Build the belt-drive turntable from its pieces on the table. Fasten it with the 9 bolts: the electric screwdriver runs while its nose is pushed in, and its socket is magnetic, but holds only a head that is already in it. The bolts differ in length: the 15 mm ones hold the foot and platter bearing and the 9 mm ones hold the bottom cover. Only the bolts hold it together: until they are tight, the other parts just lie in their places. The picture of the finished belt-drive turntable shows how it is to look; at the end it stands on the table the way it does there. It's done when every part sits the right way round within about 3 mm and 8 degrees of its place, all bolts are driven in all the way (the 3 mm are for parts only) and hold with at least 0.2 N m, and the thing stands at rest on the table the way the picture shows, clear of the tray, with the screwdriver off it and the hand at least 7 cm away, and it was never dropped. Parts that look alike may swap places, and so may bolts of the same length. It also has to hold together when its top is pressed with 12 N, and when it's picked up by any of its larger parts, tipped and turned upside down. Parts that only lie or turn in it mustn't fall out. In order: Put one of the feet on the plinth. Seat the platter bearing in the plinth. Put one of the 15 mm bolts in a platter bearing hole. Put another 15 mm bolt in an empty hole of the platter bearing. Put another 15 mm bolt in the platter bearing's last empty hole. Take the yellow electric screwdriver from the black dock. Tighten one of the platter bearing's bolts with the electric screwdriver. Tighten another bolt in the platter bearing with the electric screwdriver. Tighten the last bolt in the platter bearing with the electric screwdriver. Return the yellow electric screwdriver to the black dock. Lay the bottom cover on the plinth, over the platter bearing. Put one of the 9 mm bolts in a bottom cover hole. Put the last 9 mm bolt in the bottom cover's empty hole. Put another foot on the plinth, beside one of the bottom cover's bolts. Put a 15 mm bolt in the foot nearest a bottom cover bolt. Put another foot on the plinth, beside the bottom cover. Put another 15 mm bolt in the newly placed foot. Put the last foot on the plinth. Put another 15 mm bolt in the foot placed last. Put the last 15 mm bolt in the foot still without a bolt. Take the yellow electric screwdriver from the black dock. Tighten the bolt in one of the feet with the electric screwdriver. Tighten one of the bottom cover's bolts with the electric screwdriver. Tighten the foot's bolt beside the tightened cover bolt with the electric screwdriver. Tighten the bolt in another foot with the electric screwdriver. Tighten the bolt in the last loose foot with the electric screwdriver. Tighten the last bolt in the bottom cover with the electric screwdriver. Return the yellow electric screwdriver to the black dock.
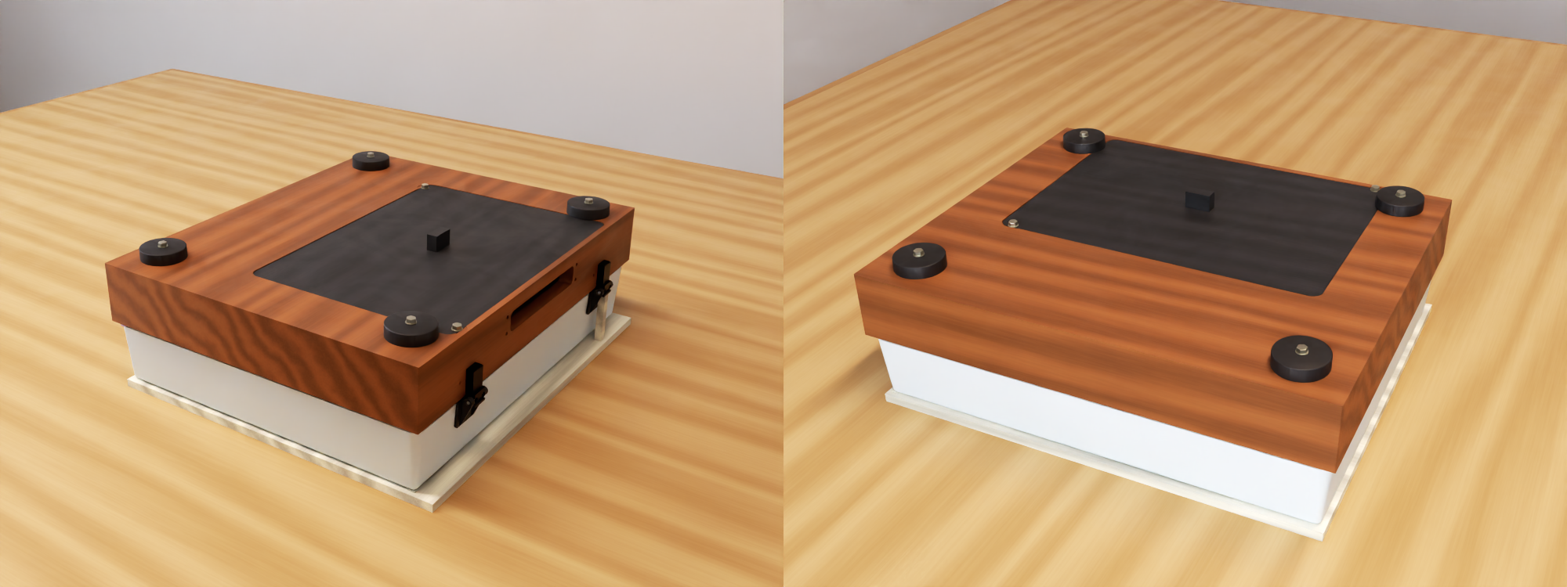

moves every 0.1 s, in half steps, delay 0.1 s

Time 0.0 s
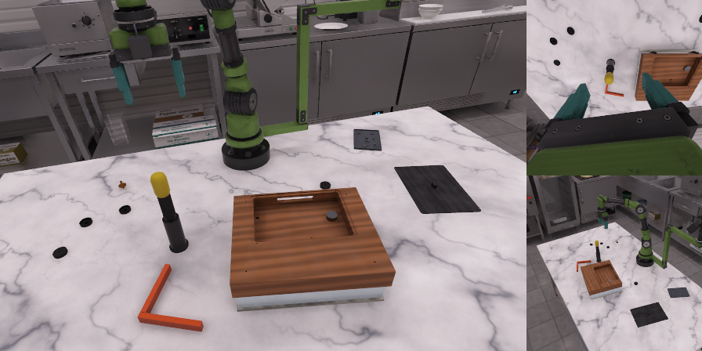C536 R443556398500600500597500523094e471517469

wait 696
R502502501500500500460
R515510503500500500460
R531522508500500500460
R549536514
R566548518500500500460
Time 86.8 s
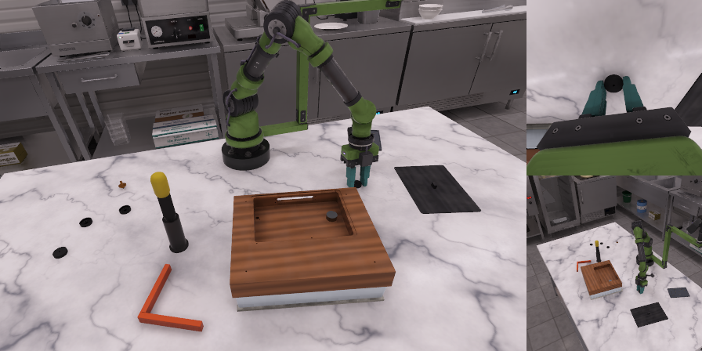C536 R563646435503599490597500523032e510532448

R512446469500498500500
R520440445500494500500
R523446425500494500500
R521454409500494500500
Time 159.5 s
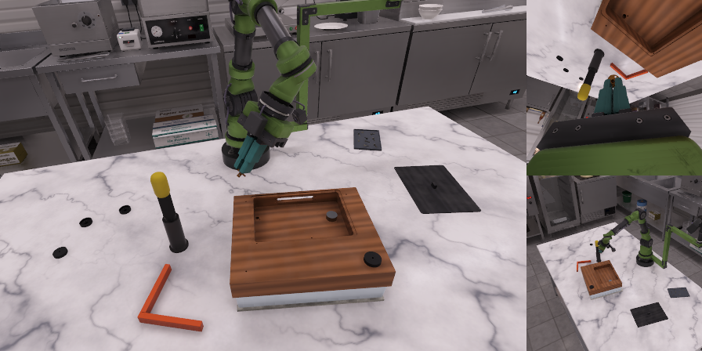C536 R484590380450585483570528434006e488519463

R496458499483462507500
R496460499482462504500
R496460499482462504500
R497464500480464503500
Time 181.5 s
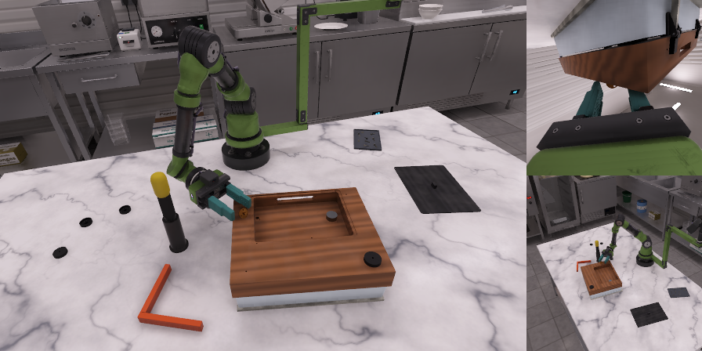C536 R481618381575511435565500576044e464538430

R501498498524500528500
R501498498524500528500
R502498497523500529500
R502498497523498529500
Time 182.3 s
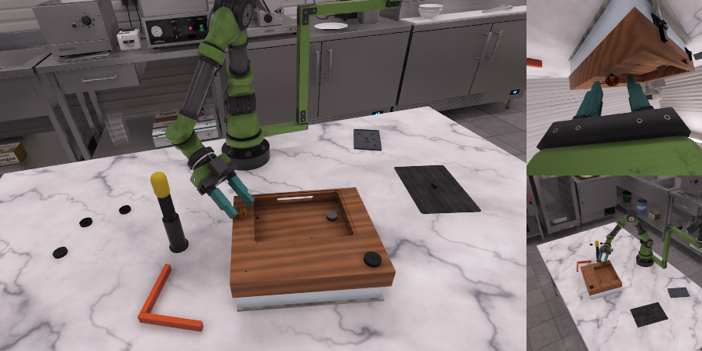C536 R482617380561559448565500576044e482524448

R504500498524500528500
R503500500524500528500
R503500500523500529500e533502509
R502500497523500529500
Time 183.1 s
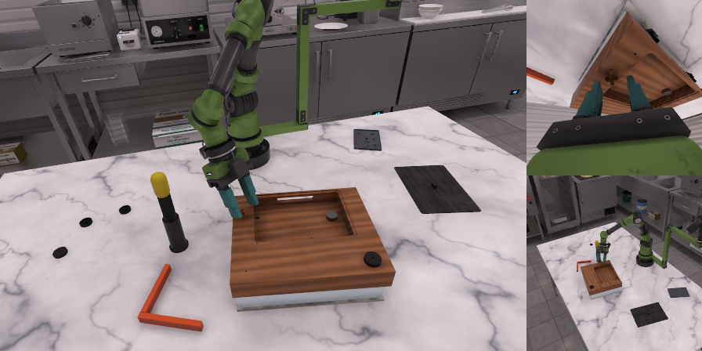C536 R484617379529593475565500576044e496524453

R501502498523500529500
R501502498523500529500
R502504497523500529500
R502504497524500528500
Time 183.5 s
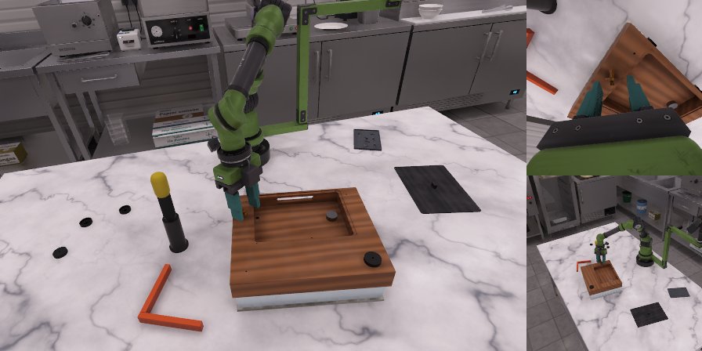C536 R484617379508599493565500576044e505529449

R503504500524500528500
R503504500524500528500
R503504500524500528500
R501504498524500528500
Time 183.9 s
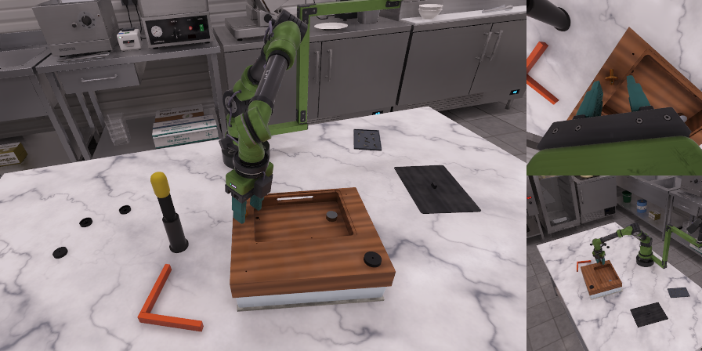C536 R485618378487599511565500576044e513538442

R501506498524500528500
R501506498521500525500
R501504498519500521500
R501502498513500517500
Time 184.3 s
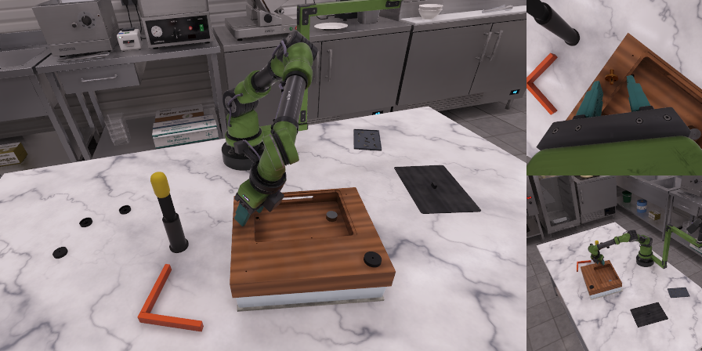C536 R485619378465589529565500576044e518548435

R498502499509500511500
hold
hold
hold
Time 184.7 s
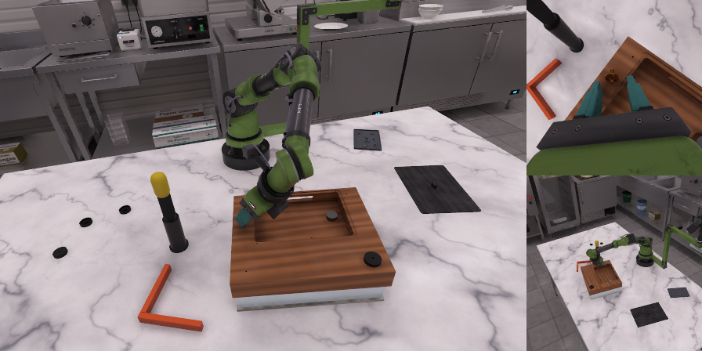C536 R485620378458583536565500576044e519553432

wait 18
R500500500500500500495
hold
R500500500500500500495
hold
R500500500500500500495
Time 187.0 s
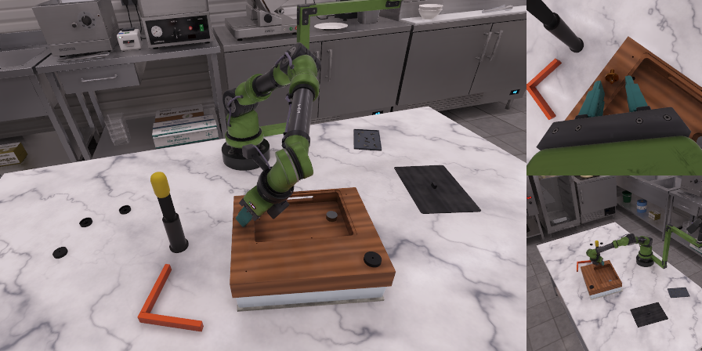C536 R485620378458583536565500576040e519552432

hold
R500500500500500500495
hold
R500500500500500500495
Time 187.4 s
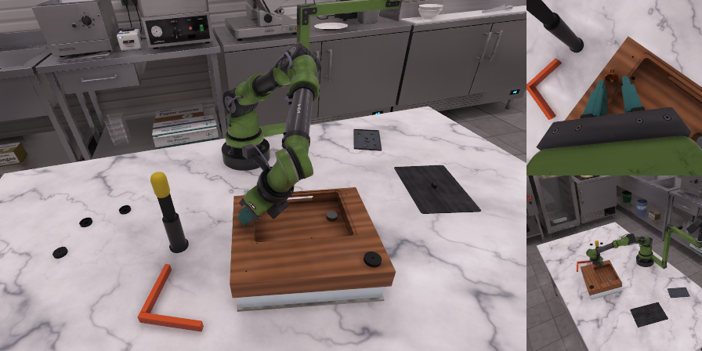C536 R485620378458583536565500576029e519552432

hold
R500500500500500500495
hold
R500500500500500500495
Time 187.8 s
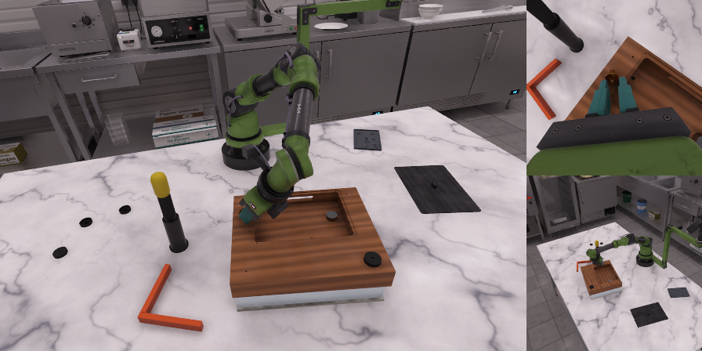C536 R485620378458583536565500576019e519552432

hold
R500500500500500500495
hold
R500500500500500500497
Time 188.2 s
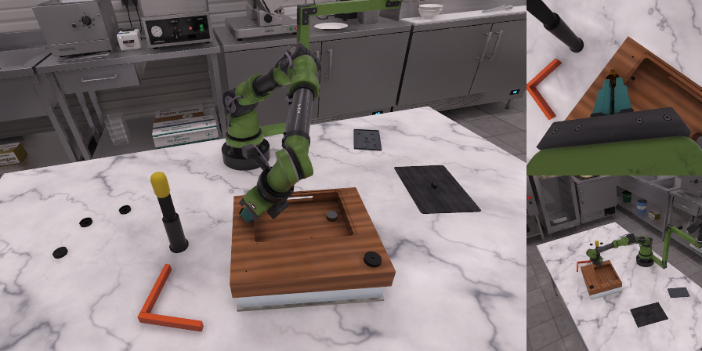C536 R485620378458583536565500576009e519552432

hold
hold
hold
R500500500500500500497
hold
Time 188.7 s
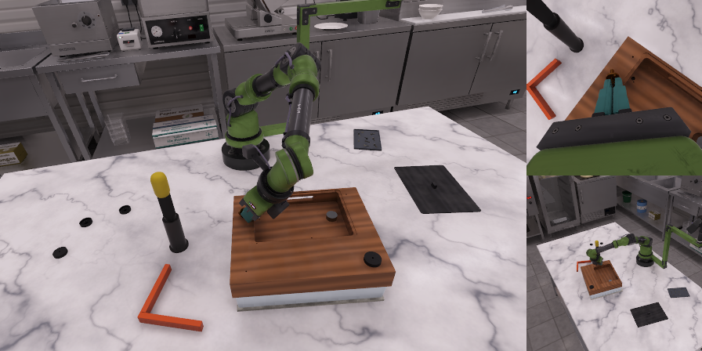C536 R485620378458583536565500576006e519552432

hold
R500500500500500500504
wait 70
R502498501500498500500
R500484503498496499500
R500472503496490495500
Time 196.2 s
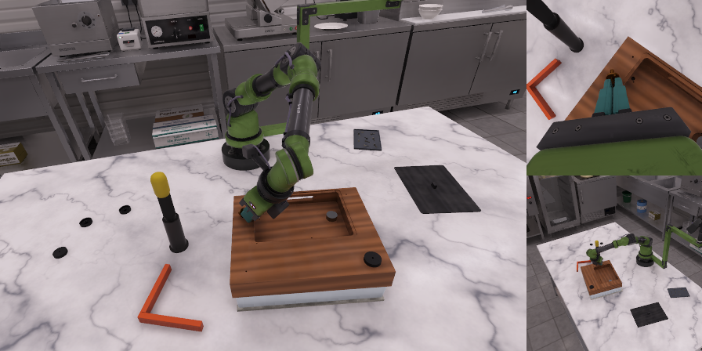C536 R485620378458583536564500577006e519552432

R503470502493478490500
R510474503491466486500
R518480503490458483500
R522486504491452481500
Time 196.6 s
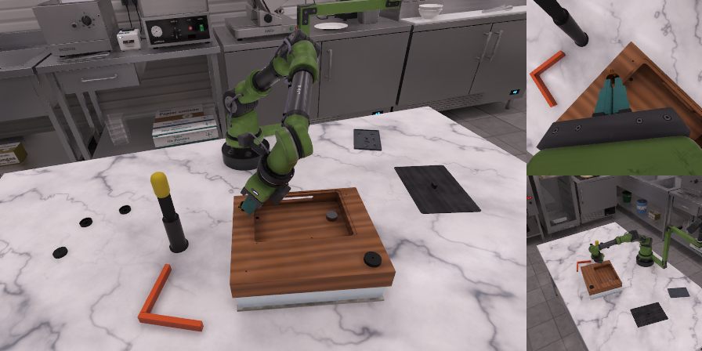C536 R486614378459588525552500585006e519545439

R528492503494450478500e479450549
R530496500495450476500
R532498496496448478500
R535500493499446477500
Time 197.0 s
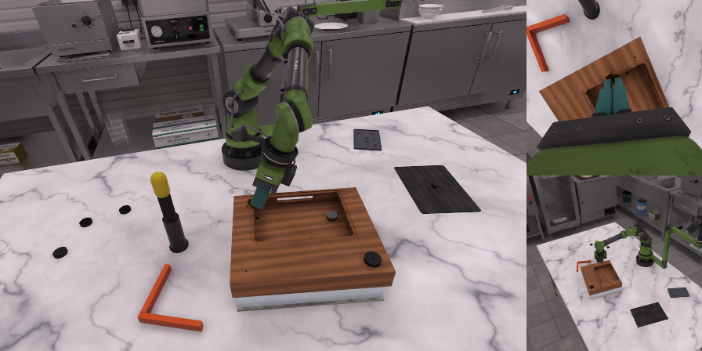C536 R491612379468594507519500598006e516535449

R535500489500446476500
R537498487503446475500
R538496485505446476500
R536496484508444476500
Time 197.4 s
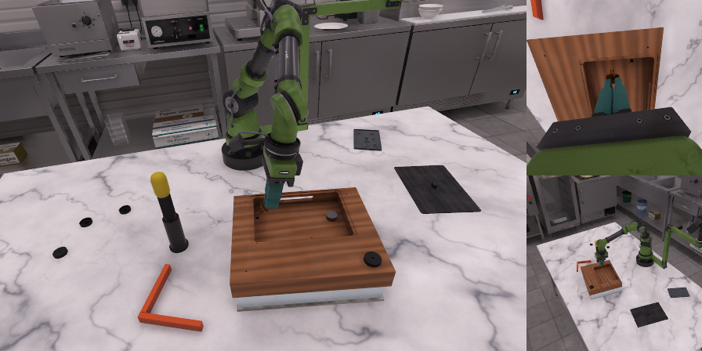C536 R499612377484599497479500598006e509530452

R536496481512444477500
R534496480514444478500
R536496481514444481500
R536494484516444482500
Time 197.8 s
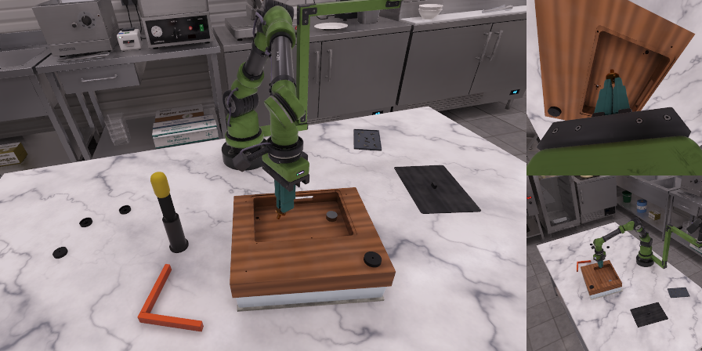C536 R507611373501600502441499581006e505530446

R536494484519446484500
R535494486521446485500
R531494491521446488500
R529496494523448489500
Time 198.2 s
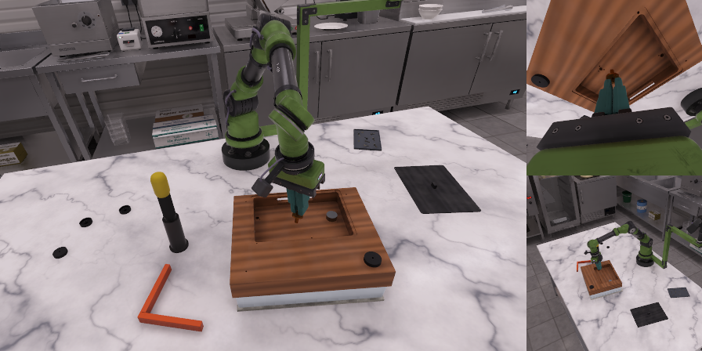C536 R514609370509598517414499551006e503537435

R527502497523450492500
R524510500524450495500
R516520502522450496500
R509528501521456498500
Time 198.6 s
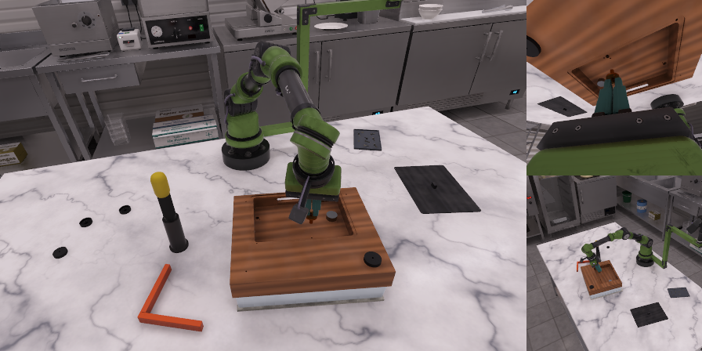C536 R520610369504593536401499515006e502549424

R503542500514474501500
R500550500507488500500
R499542502
R499528502
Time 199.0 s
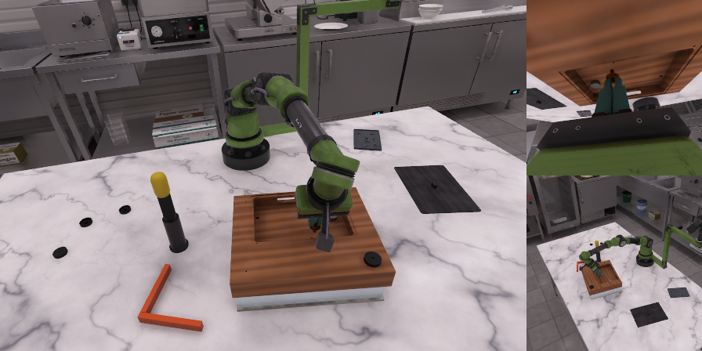C536 R521617369496589546400499493006e503562417

R500514500
hold
hold
hold
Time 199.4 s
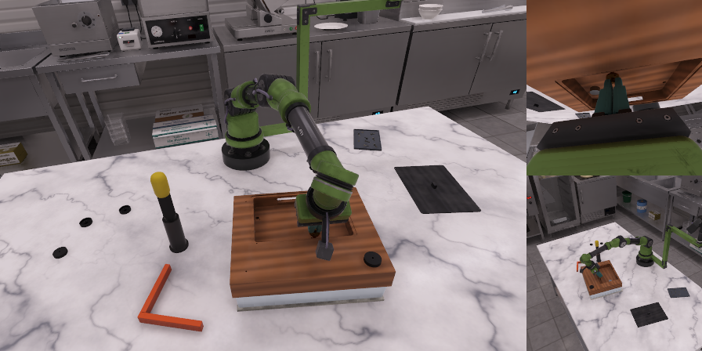C536 R521622369496589546400500492006e504562417

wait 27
R500502500
R500508500503500500500
R500512500
R500510500
R500506500
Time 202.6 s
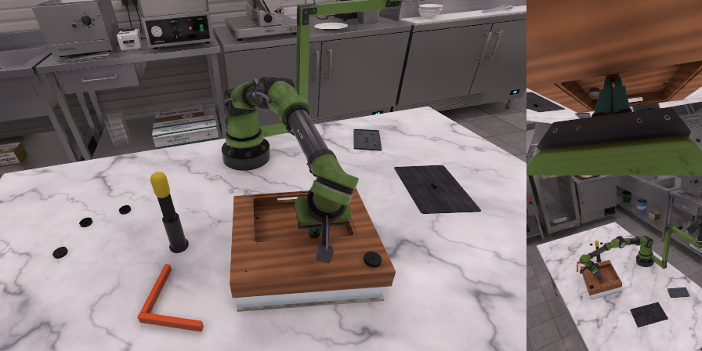C536 R521623369496588547400500492006e504564416

R501504498
R501504498
hold
hold
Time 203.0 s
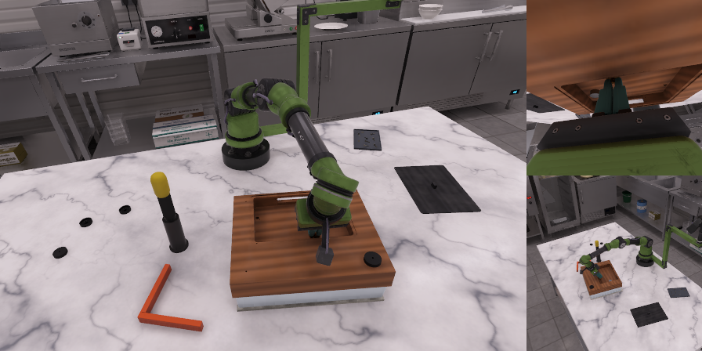C536 R521624369496588547400500492006e504564416

R500500500
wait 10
R500504500
R500508500
R500512500
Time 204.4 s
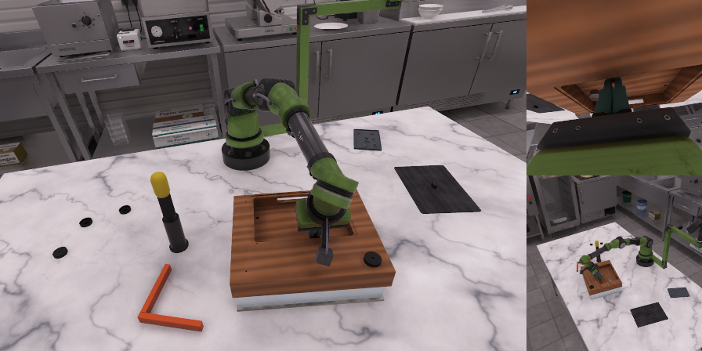C536 R521624369496588547400500492006e504564416

R500512500
R500508500
R500506500
R500504500
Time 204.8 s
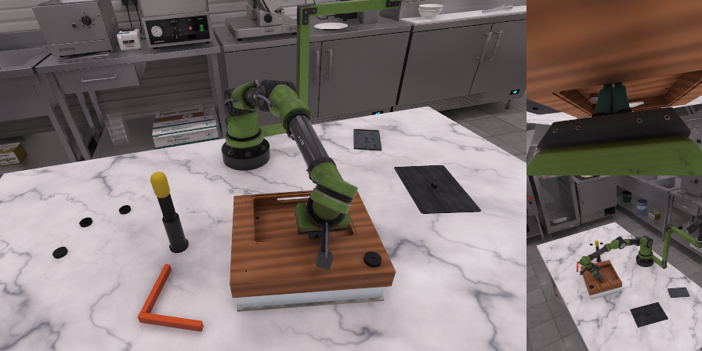C536 R521626369496588548400500492006e504565416

R502504501
hold
hold
hold
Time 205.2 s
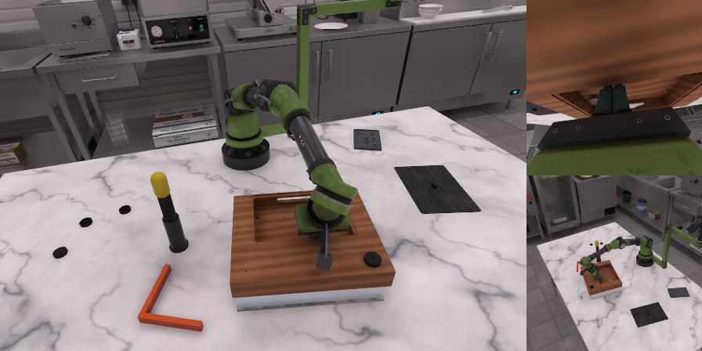C536 R521627369496588547400500492006e504565416

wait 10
R501502498501500498514
R501502498501500498506
hold
hold
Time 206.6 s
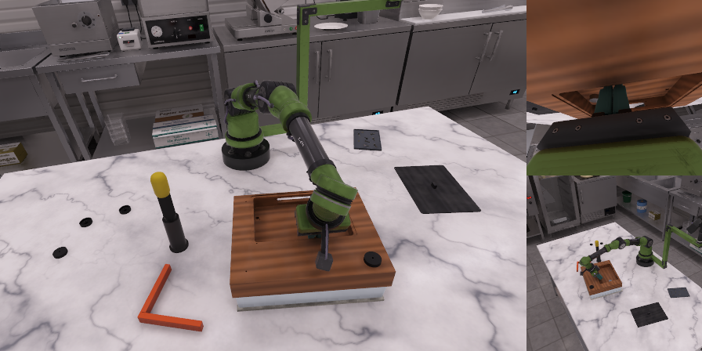C536 R521627369496588548400500492007e504566416

hold
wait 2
R499498502
hold
hold
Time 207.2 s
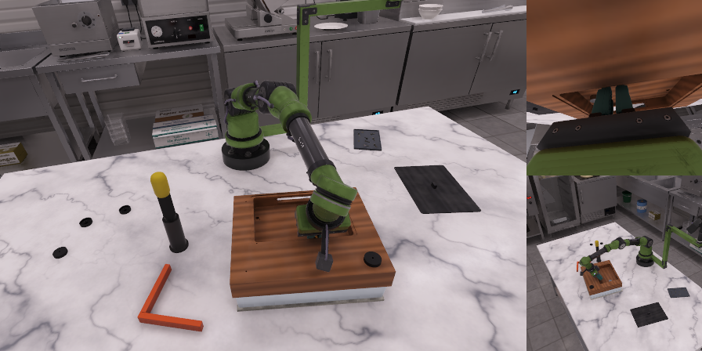C536 R521627369497588548400500492012e504565416

hold
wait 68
Re491500496
hold
Re482498494
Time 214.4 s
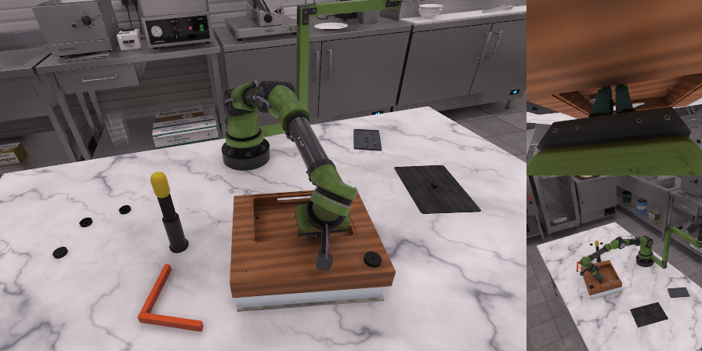C536 R521627369496588548400500492012e504565416

hold
R498500499500502500504e480498493
R500488500
R500470500
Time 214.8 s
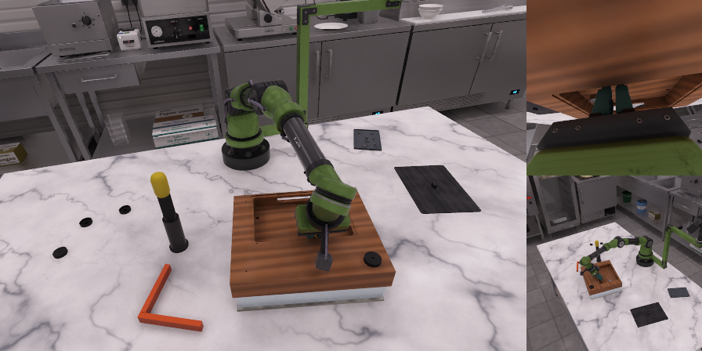C536 R521627369497588548400500493012e500565415

R503448502500498500497
R506430502500498497500
R523430509501498488500
R543444516504498481500
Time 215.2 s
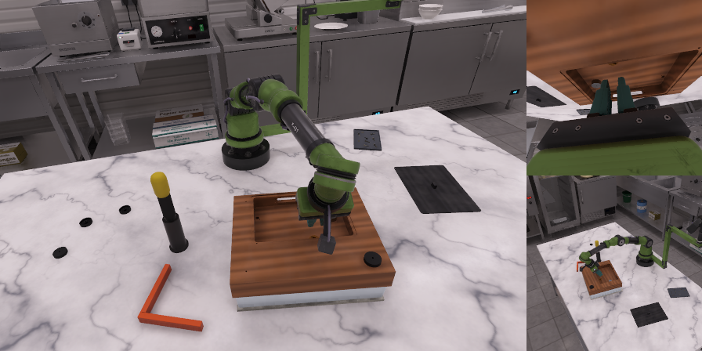C536 R522617369497588548400501492016e499562415

R566464528508498471500
R582482537510498465500
R592496540511500461500e500484507
R596504538511502461500
